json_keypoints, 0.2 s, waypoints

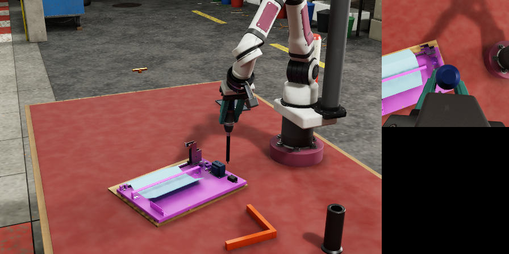R 276 78 959, -3 -48 -88, -100 8 -1, 30. Camera 795 1218 1456, -31 -87 -38, -94 34 -2
{"arm": {"points": [279.7, 135.7, 1064.8, 300.5, 76.3, 959.6, 251.0, 80.5, 959.2]}}

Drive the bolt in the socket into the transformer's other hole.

{"arm": {"points": [278.3, 133.8, 1051.3, 285.4, 76.7, 945.6, 265.5, 78.0, 945.4]}}
